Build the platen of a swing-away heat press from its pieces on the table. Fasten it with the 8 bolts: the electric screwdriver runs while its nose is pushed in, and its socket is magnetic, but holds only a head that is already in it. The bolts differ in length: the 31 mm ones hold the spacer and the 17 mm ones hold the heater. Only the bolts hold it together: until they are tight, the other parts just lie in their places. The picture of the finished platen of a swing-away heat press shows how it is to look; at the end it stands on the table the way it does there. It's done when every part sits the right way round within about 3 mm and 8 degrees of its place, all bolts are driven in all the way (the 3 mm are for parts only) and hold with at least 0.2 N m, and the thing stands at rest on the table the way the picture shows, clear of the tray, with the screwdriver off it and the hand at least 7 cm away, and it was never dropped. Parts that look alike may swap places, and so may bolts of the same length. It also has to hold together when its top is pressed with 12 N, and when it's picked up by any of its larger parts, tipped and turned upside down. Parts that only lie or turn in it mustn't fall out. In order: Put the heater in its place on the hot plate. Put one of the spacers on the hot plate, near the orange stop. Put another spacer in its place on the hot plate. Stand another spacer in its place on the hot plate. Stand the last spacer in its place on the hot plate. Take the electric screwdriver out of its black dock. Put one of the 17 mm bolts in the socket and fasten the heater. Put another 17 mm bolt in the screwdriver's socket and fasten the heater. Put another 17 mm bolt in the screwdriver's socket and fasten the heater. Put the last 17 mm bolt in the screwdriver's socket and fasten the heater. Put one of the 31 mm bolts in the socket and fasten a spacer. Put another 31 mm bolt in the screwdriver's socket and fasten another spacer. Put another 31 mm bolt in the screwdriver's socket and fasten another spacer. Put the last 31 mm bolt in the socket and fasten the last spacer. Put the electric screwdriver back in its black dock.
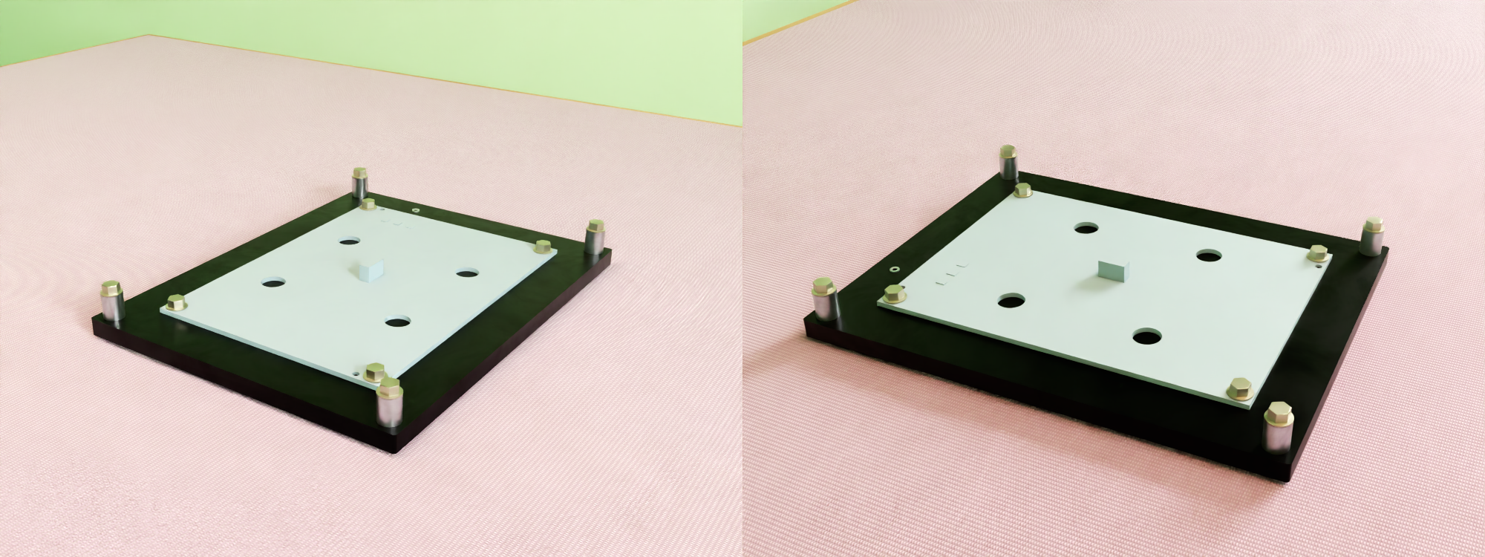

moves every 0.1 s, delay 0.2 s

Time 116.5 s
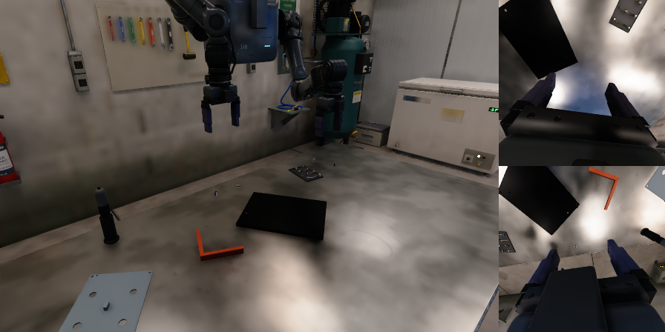C523 R478565474500600500424500436094e424445490 L571580507500600501577499564094e560554591

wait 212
B502499500
B509495500
B519490500
B530485500
B539480500
B546476499
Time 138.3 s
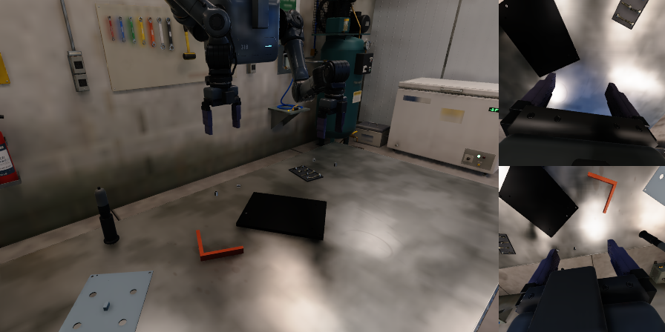C523 R480565468500600500424500436094e425445485 L573580501500600501577499564094e561554587

B551473499
B555472500
B556471500
B555471500
B552473500
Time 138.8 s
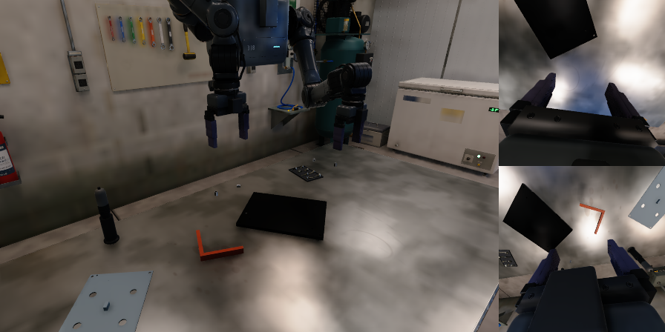C523 R487565437500600500423500436094e432445456 L580580470500600501577499564094e567554558

B547476499
B541479499
B532483500
B522488500
B512494500
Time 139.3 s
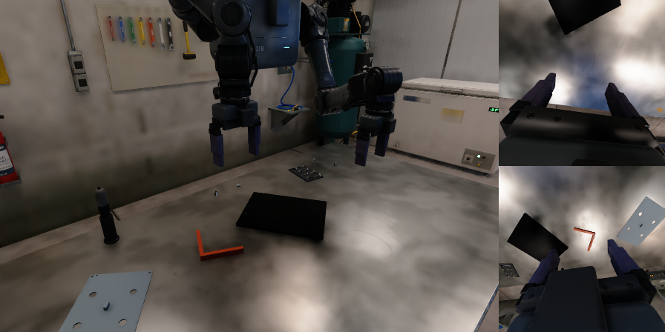C523 R493565408500600500423500436094e438445426 L586579440500600501577499564094e574554527

hold
hold
hold
hold
hold
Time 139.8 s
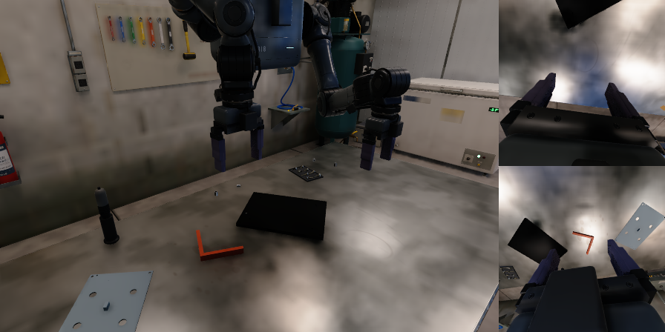C523 R494565403500600500423500436094e440445419 L587580436500600501577499564094e576554520

hold
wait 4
R499501500
R491507498500502500500
R481515496500504500500
R470524494500506500500
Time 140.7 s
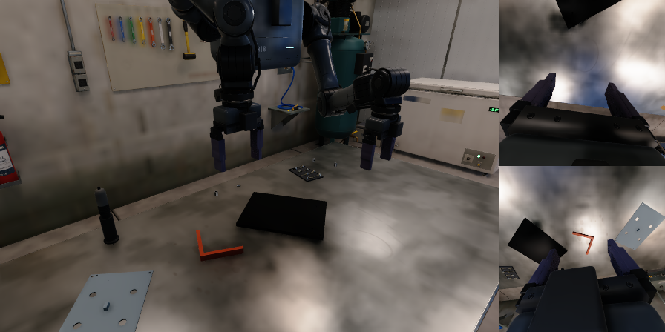C523 R494565403500600500423500436094e440445419 L587580436500600501577499564094e576554520

R462530493500508500500
R458532493500509500500
R458531492500509500500e477520506
R458531492500509500500
R459532492499509501500
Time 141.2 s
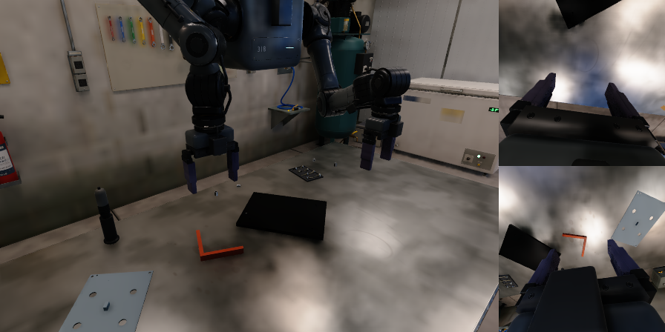C523 R477579400500600500416501446094e428456420 L587580436500600501577500564094e576554520

R459532492499509501500
R458532492500508500500e488517503
R459532492500508500500
R459531493499509500500
R459530494499509500500
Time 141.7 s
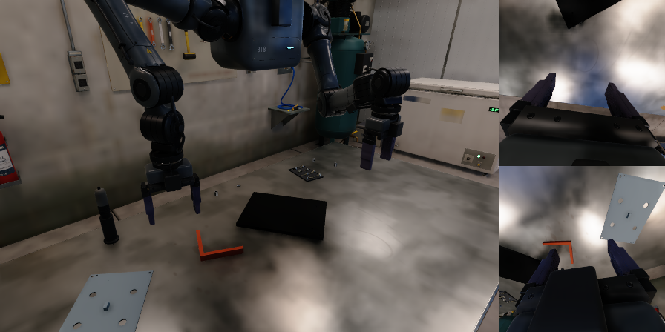C523 R454597395500600501408500461094e418466423 L587580436500600501577500564094e576554520

R458530493500509500500
R459531492500509500500e489528506
R459531493500508501500
R459531492499508501500e484540516
R459531492499509500500
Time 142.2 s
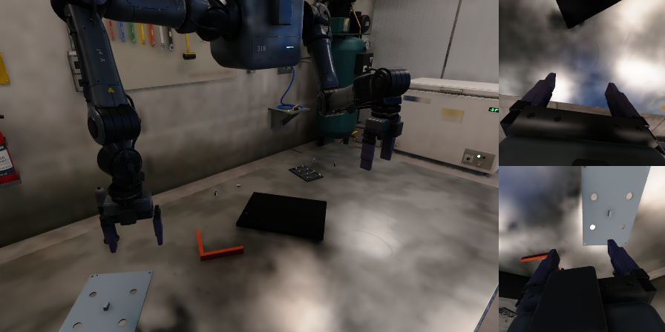C523 R430614390501600501403501477094e412480426 L587580436500600501577500564094e576554521

R466526493500507500500
R476518495500505501500
R488511497
hold
hold
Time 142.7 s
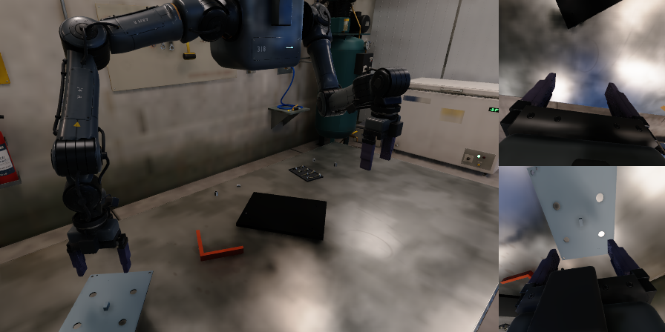C523 R411629387500600501400500491094e405502435 L587580436500600501577499564094e576554520

hold
hold
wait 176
R500500500500500499490
R499503498
R500508496500500500472
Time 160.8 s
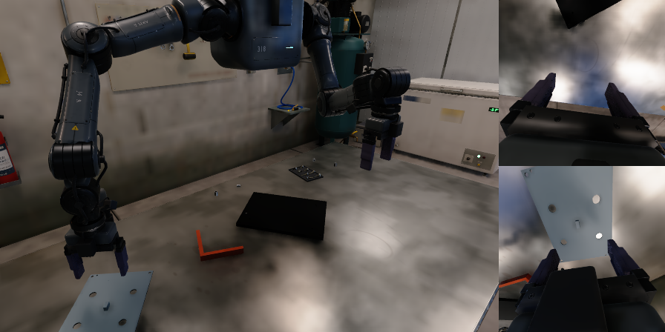C523 R410630386499600500400499492094e405504436 L587580436500600501577499564094e576554520

R502514494
R502518493500500500460
R502519492500501500467
R502518491500501501465
R501518491
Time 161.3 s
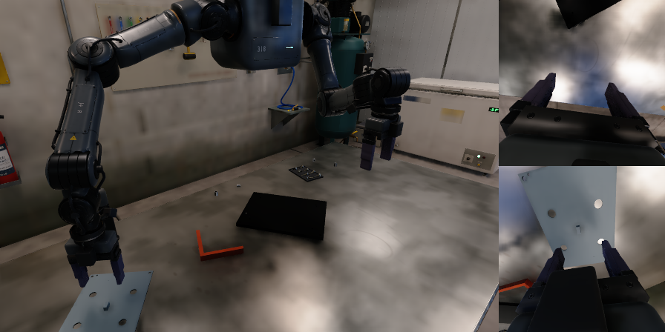C523 R410635384500600500400500492067e408513437 L587580436500600501577499564094e576554520

R501517493500500500489
R501515495
R501512496
R500508498
R500505499
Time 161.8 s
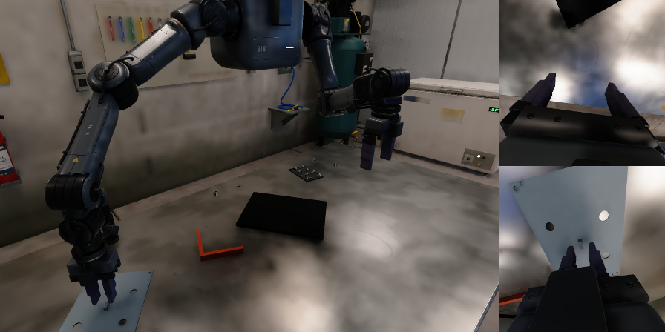C523 R411644380500600501400500493027e417526435 L587580436500600501577499564094e576554520

R499505500
R500505499500500500503
R501504500
R500503500
hold
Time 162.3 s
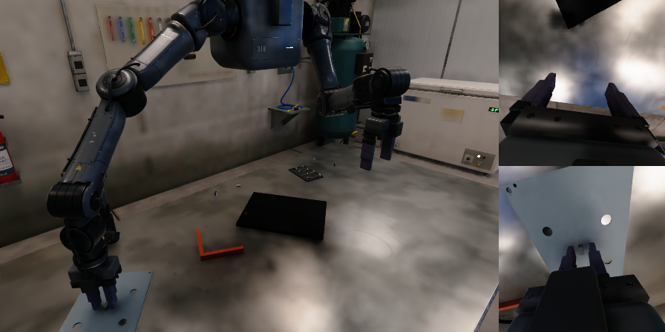C523 R411649379500600501400500492027e422530433 L587580436500600501577499564094e576554520

R500501500500500500496
R500500500500500500470
hold
hold
hold
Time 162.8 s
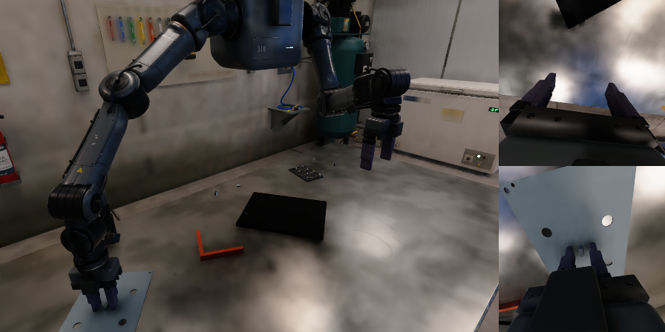C523 R411650379500600501400500492029e423530433 L587580436500600501577499564094e576554520

hold
hold
hold
R500494500
R499485500
R498472500
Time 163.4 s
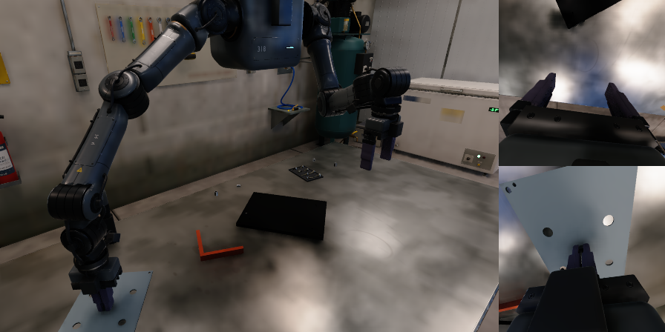C523 R411650379500600501400500492007e423530433 L587580436500600501577499564094e576554520

R499461501
R498455500
R498453499
R500452498500500500500e487437489
R502453499e503423477
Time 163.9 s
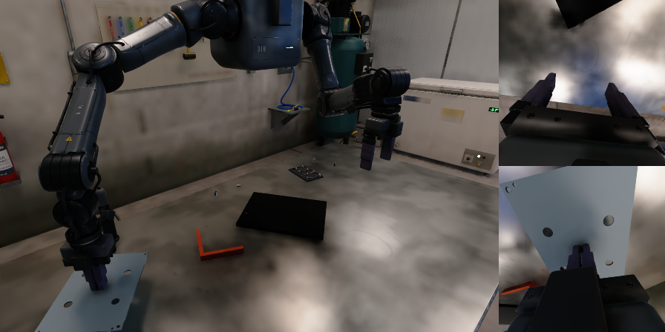C523 R410631379500600500400500493007e409514436 L587580436500600501577499564094e576554520

R505454500500499499500
R502452500
R499460502
R498469500
R498481500
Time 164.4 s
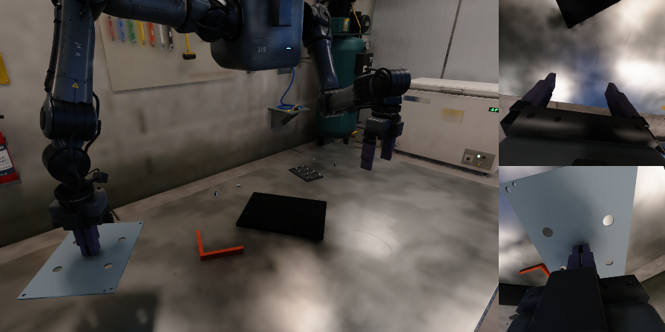C523 R412607379499600500400499492007e413476425 L587580436500600501577499564094e576555520

R499492500501501500500
hold
R500500500500500500500
hold
R499499499
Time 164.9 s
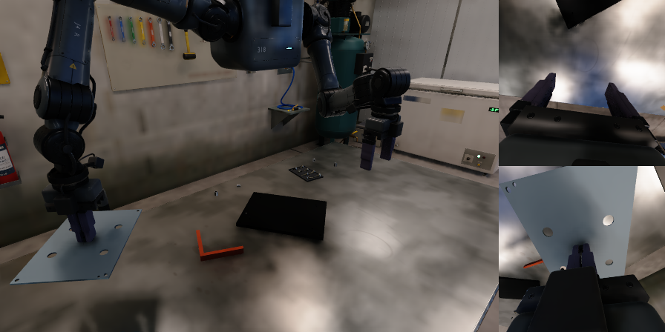C523 R411598380500600501400500493007e415466425 L587580436500600501577499564094e576555520

hold
hold
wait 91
B499506504
B499516511
B498529519
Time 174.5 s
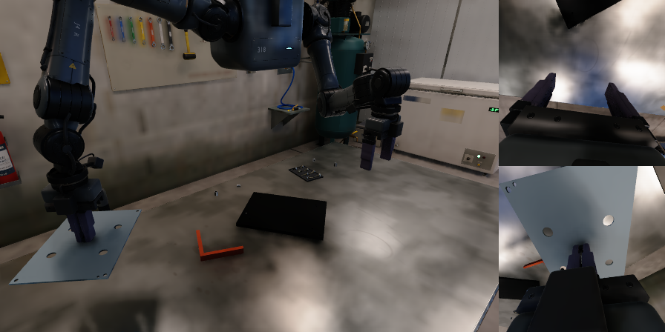C523 R411598379500600500400500492007e415466425 L587580436500600501577499564094e576555520

B496540527
B495549533
B495555537
B494560540
B493562542
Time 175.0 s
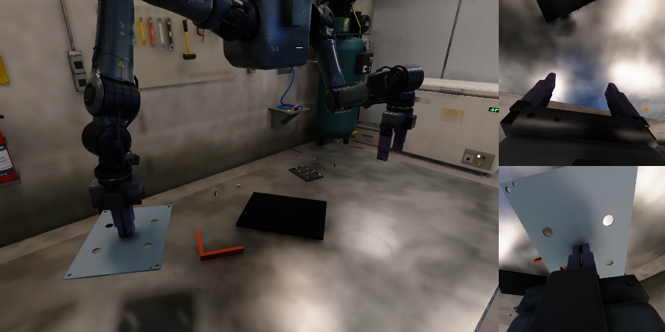C523 R436598384500600500401500484007e437466431 L607580455500600501571499570094e589555539

B493561542
B494558539
B495552535
B496545530
B497535524
